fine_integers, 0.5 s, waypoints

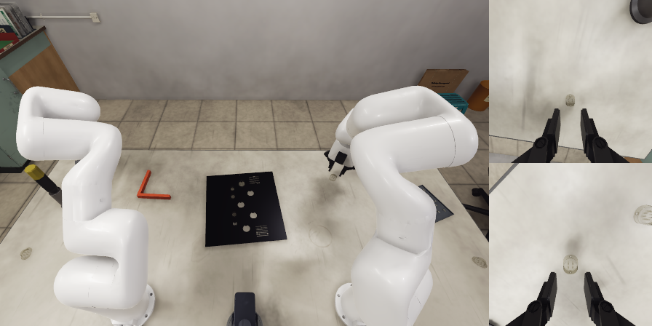R 542 -378 65, 0 0 -100, -58 -81 0, 39. L 577 630 68, 0 0 -100, -22 98 0, 29. Camera -82 0 806, 66 0 -75, 0 -100 0
54152,-37792,6528,29879,-9634,-28,3892,57738,62959,6777,-3457,31194,9,2875

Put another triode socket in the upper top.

53973,-37597,2905,29876,-9638,-27,3892,57743,62923,6822,-3446,31190,-2,2875
